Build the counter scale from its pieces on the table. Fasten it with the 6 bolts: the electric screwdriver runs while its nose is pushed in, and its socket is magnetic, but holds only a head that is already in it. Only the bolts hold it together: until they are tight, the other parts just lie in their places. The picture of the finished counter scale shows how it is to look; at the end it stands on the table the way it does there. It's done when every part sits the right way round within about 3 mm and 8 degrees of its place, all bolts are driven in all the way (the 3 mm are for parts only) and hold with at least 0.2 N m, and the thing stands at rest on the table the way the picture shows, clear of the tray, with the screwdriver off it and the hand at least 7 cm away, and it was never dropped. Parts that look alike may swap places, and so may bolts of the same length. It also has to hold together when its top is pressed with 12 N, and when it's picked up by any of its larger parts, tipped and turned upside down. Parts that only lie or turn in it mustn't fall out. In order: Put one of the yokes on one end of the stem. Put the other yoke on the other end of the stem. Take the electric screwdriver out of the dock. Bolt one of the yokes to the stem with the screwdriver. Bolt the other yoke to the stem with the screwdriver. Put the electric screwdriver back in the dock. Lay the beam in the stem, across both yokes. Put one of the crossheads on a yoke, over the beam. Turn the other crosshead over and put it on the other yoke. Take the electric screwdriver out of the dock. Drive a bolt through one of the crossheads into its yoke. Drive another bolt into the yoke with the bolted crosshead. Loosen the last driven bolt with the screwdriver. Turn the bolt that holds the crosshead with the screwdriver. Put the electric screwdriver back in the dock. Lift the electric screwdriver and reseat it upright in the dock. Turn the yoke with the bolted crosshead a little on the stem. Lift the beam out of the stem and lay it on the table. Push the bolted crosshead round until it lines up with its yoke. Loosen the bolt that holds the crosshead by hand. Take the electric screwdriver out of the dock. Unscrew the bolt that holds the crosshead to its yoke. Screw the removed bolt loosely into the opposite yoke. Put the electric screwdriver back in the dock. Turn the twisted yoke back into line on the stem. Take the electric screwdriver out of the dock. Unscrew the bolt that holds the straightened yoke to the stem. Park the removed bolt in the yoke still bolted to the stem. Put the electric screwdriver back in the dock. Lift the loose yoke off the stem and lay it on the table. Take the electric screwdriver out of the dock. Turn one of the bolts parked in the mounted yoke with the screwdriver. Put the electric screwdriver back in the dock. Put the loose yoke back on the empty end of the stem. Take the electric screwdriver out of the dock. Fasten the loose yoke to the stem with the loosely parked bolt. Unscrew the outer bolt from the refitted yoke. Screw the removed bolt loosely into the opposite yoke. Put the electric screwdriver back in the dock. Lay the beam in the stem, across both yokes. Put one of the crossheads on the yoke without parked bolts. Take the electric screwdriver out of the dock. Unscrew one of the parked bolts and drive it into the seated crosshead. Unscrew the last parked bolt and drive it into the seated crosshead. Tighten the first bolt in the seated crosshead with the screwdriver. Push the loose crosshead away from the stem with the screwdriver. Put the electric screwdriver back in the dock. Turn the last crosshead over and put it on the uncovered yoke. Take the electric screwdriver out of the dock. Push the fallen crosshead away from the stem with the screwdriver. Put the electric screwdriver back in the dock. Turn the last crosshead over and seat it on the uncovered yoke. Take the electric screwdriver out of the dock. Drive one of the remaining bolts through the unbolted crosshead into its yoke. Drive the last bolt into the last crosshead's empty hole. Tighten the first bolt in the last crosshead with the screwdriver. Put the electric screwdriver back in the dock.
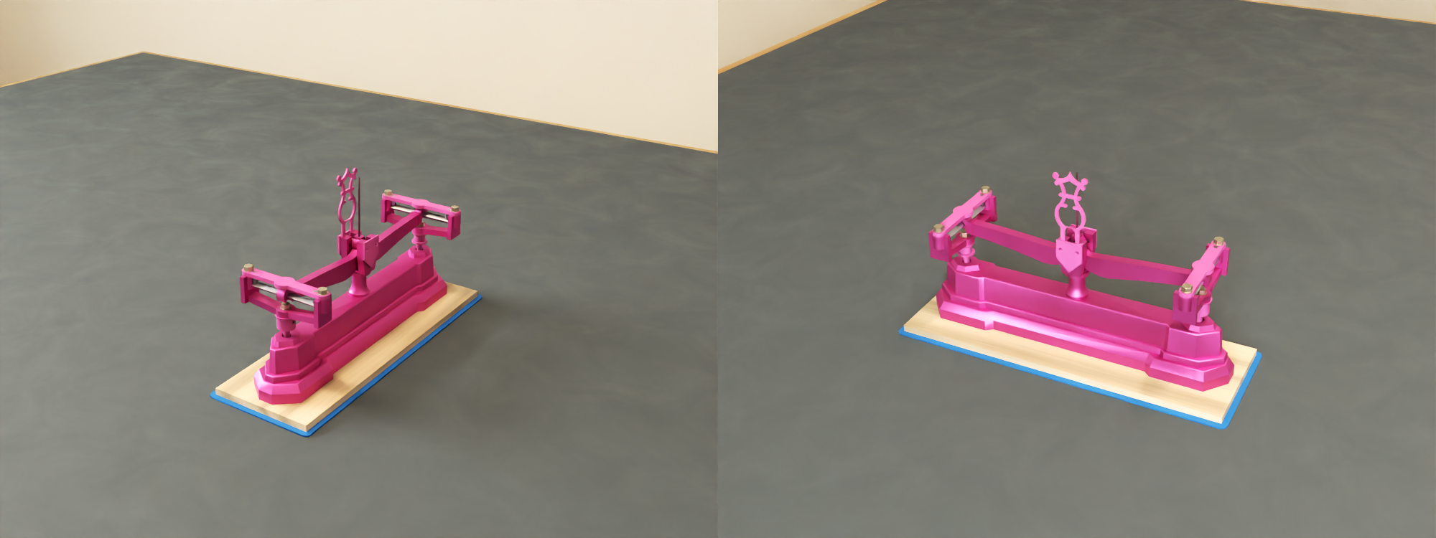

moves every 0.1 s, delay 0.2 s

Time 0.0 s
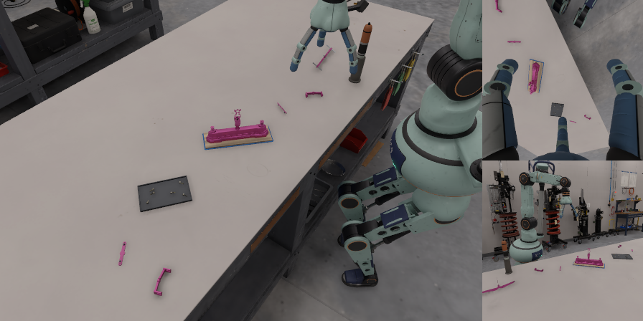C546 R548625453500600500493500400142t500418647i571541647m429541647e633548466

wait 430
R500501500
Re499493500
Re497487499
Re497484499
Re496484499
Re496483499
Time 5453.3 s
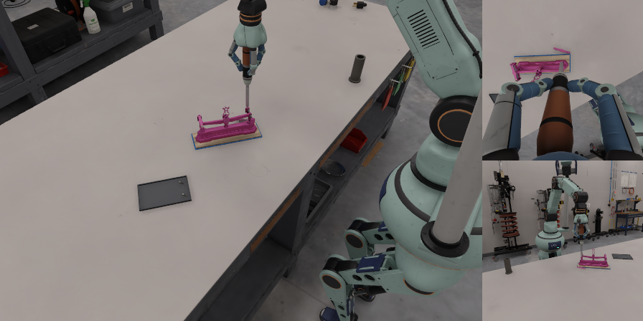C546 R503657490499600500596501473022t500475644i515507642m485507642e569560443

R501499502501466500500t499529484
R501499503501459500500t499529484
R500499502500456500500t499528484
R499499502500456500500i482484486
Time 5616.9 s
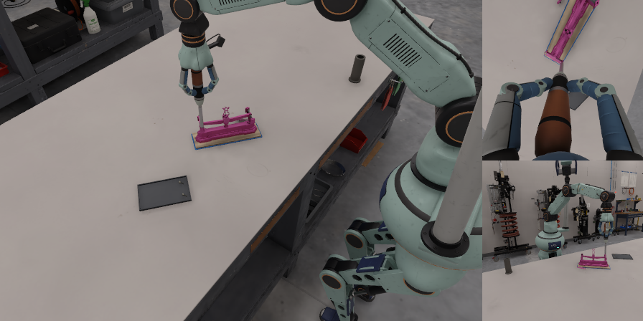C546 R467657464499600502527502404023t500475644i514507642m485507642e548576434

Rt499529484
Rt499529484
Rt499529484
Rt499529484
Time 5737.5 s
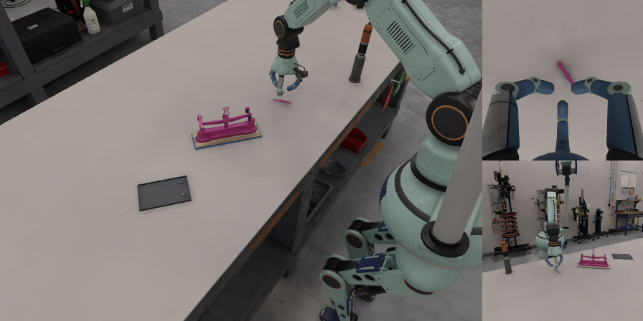C546 R534704527501600500402501479030t500477633i520511633m480512633e570584471

R500515502
R501510503500500500500
R502505505
R501501506
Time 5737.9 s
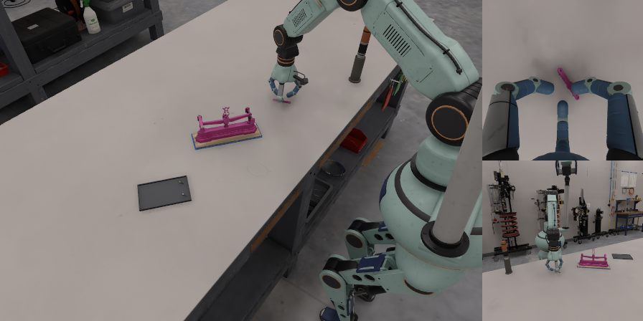C546 R535712527501600500403500476030t500477633i520512633m480512633e569590474

R502500506
R502499506
R501497505
R501493503
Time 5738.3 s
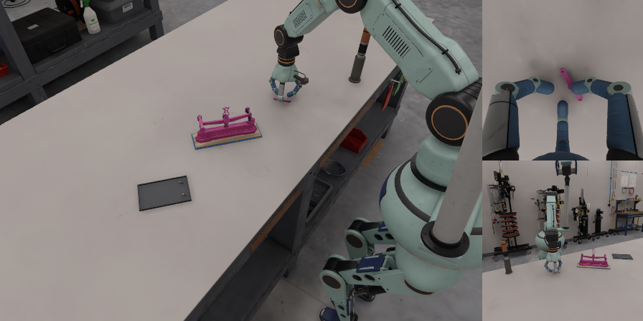C546 R536712530500600500403500476030t500477633i520511633m480512633e570591475

R501489501
R500488500
R500488500
R500491500
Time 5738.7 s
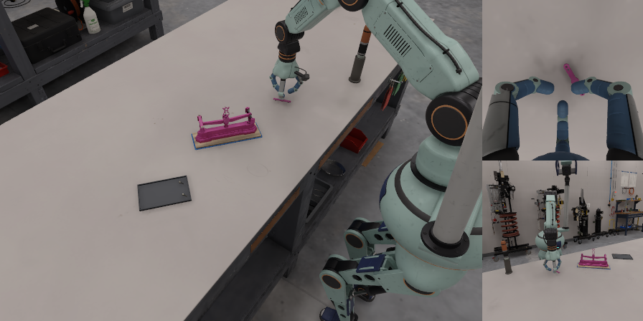C546 R536708531500600500403500476030t500477633i520511633m480512633e570589475

hold
hold
hold
hold
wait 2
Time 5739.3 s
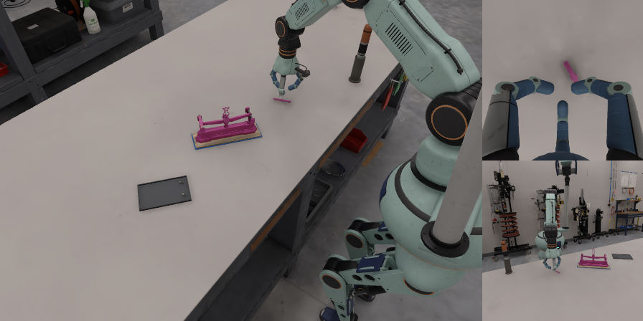C546 R536705531500600500403500476030t500477633i520511633m480512633e571587474

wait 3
Rt500502499i499499499m501499499
R500499500500503500500t500502500i499499500
R499497500500506500500t500501500i499500500
R498494499500510500500t500503499i496498498m504498498
R497492499500515500500t500506497i491495495m509495495
R496490499500519500500t500510494i487492491m513492491
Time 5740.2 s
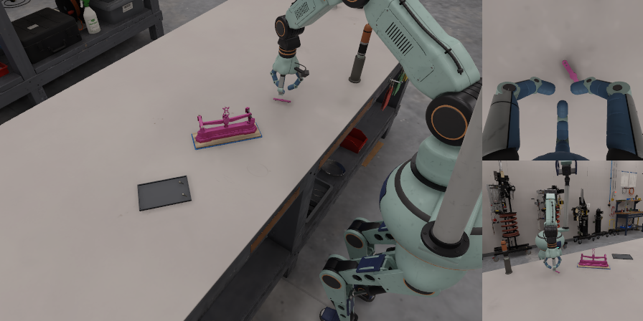C546 R536705531500600500402500483027t500479632i519511633m481511632e571587474

R496490499500521500500t500509495i488493492m512493492
R496491499500520500500t500496503i505503505m495503505
R496493499500517501500
R497495499500512501500
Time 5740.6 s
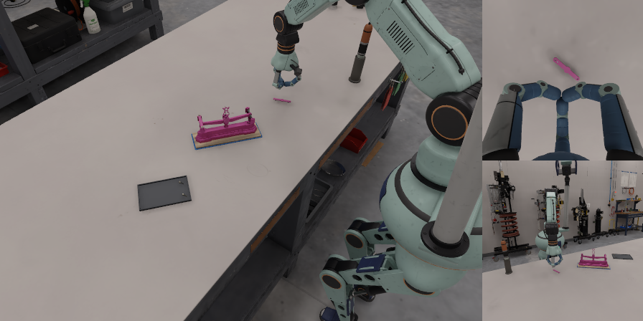C546 R534700530501600500401500515004t500488628i508504626m492504626e571584472

R498497499500507500500
R499498500500504500500
hold
hold
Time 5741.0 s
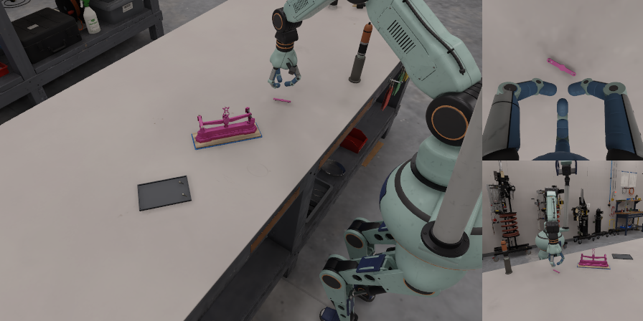C546 R533698530500600500404500528021t500481632i516509633m484509632e571583471

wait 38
R501501500
R503504498
R505507495
R508511493
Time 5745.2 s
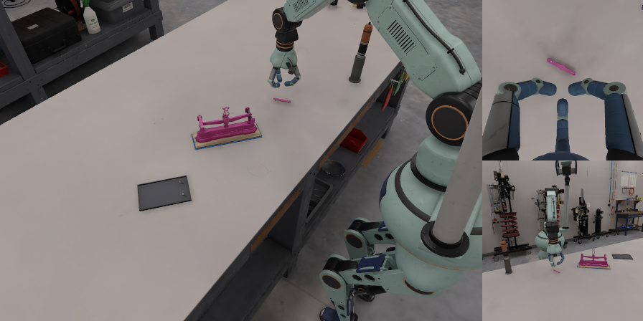C546 R533699530500600500404500528021t500481632i516509633m484509632e571583471

R511515491
R513517490
R513517490
R510516492
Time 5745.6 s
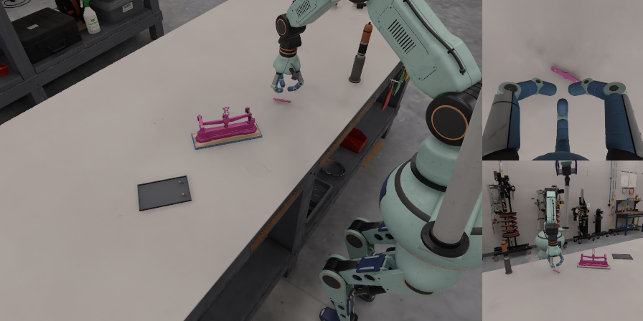C546 R537704527500600500404500528021t500481632i516509633m484509632e572583472

R507513494
R503509497
R501507499
R500506500
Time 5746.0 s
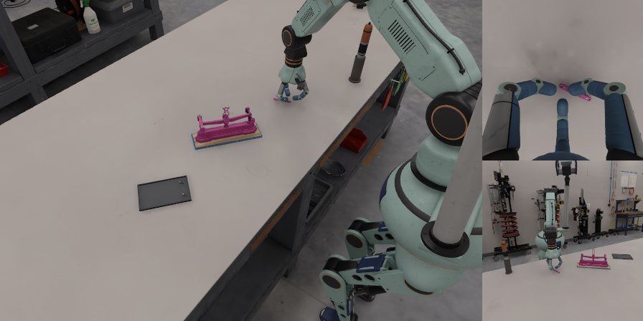C546 R541710524500600500404500528021t500481632i516509633m484509632e572584473

R499505500
R499505500
R500504500
hold
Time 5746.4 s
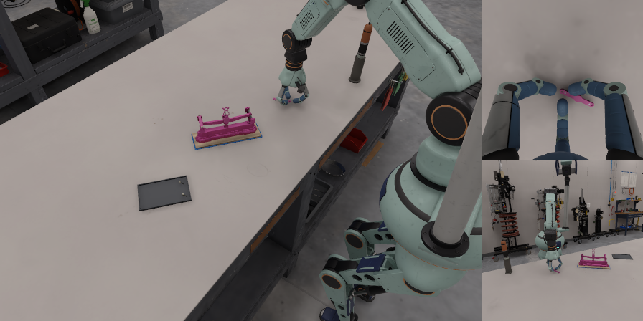C546 R541713523500600500404500528021t500481632i516509633m484509632e571586473

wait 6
Ri499500500
Rt500503499i497498498m503498498
hold
Ri497498498
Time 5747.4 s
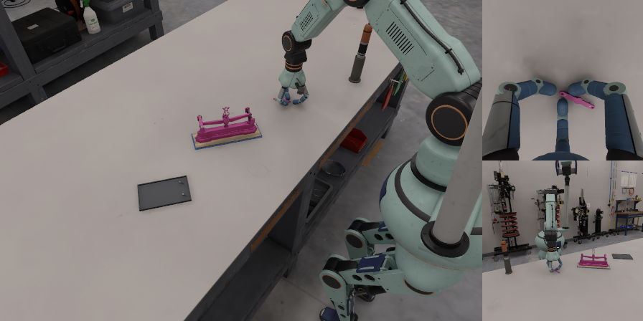C546 R541714523500600500404500528021t500481632i516509633m484509632e571586473

hold
Rt500501500m501500500
hold
Rt500501500i499500500m501500500
Rt500501500m501499500
Ri499499500m501499500
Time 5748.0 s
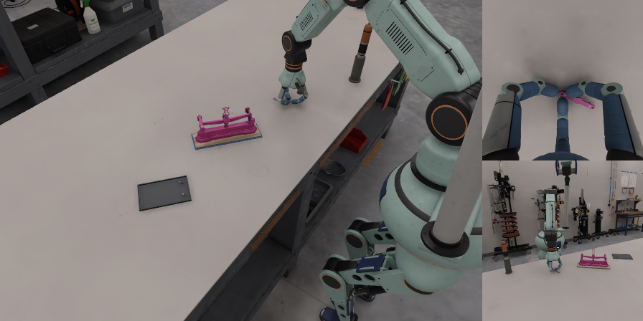C546 R541714523500600500404500528014t500484631i512507630m487507631e571586473

Rt500501500i499499500m501499500
Rt500501500m501499500
Rt500501500
Rt500501500i499500500m501500500
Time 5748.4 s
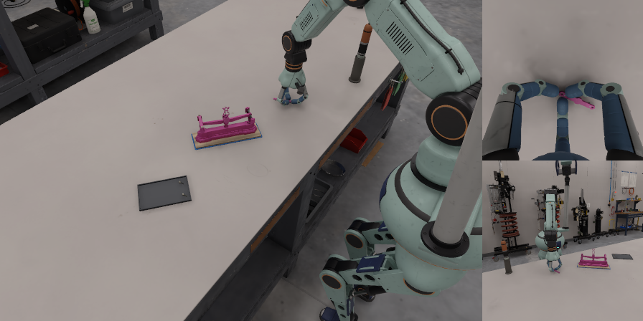C546 R541714523500600500404500528011t500485631i511506630m488507630e571586473

hold
Rt500501500i499499500m501500500
Ri499499500
Rt500501500m501499500
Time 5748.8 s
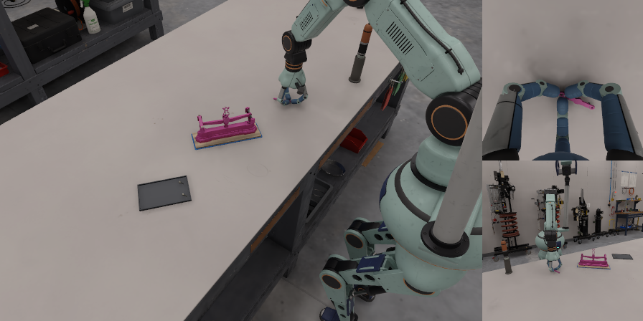C546 R541714523500600500404500528010t500486631i511506630m489506631e571586473

Ri499499500
Rm502499500
Rt500501500i498499500
hold
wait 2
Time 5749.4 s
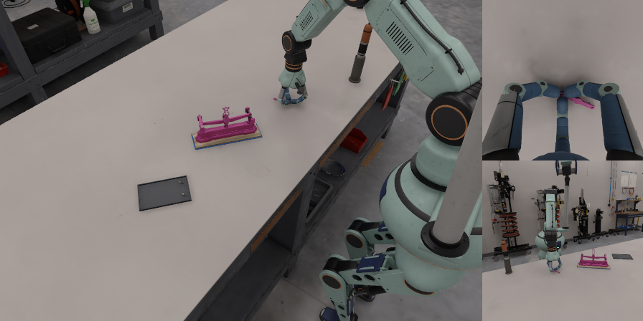C546 R541714523500600500404500528008t500488632i510505631m490506631e571586473

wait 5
Ri498500499
hold
hold
Rt500502499i497499498m503499498
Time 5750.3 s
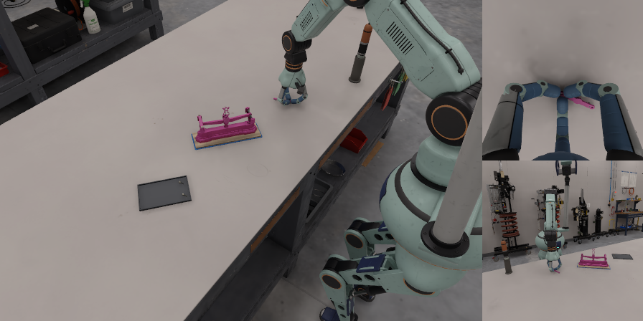C546 R541714523500600500404500528007t500488632i510505631m490506631e571586473

R500499500t500504498i495497497m506497497
R500498500t500505497i493496495m507496495
R500497500t500502499i496498498m504498497
R500496500t500500501i498500499m503499498
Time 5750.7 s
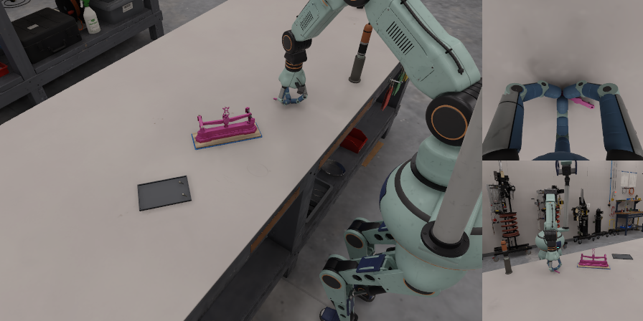C546 R541713523500600500404500528005t500489631i509504631m490505631e571586473

R500494500t500500501
R500492500t500500499i497500498
R500490500t500500499
R500489500
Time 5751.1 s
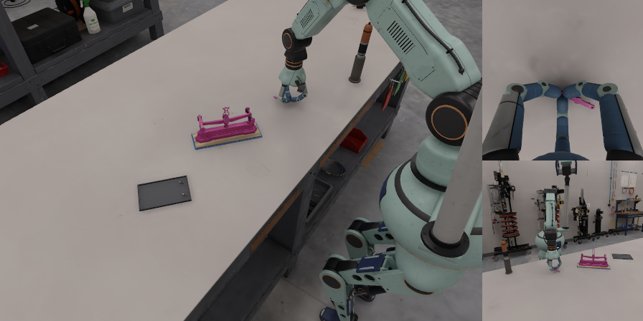C546 R541711523500600500404500528005t500489631i509504631m490505631e572584472

R500493500
R500498500499500499500
Rt500501500i498500499m502499499
hold
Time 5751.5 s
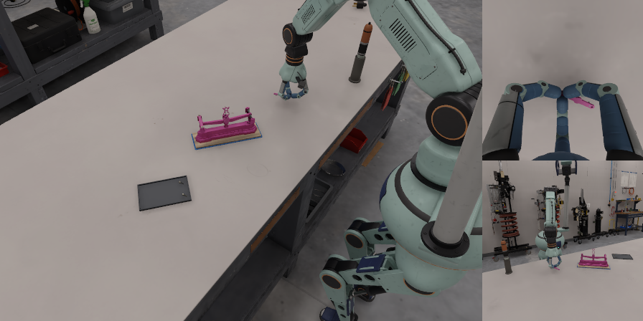C546 R541707523500600500404500528005t500489631i509504631m490505631e572582472

hold
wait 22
Rm503499498
hold
hold
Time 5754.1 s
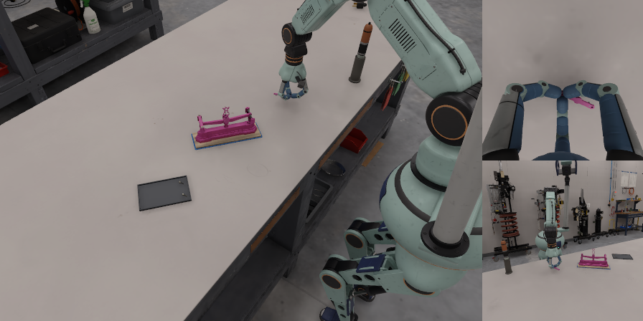C546 R541708523501600499404501528005t500489631i509505631m490505631e572583472

hold
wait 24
R498498496500502500500
R496494490500506500500
R492489482499511499500
